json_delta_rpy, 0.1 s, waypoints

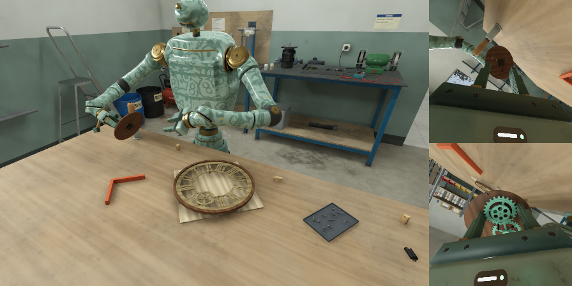R 490 -168 118, 2 92 -40, -71 -27 -65, 68. L 424 58 170, 0 -93 -37, 84 20 -50, 41. Base. Camera 1095 697 578, -75 -45 -49, -51 86 -1

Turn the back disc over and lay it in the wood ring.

{"right": {"position": {"x": -19.1, "y": 46.4, "z": 19.2}, "rotation": {"roll": 17.0, "pitch": -18.7, "yaw": 2.9}, "grip": 0.53}, "left": {"position": {"x": 12.6, "y": -63.1, "z": 2.1}, "rotation": {"roll": -19.0, "pitch": -11.2, "yaw": -0.5}}, "base": {"forward": 0.0, "left": -0.4, "turn_left": 0.0}}
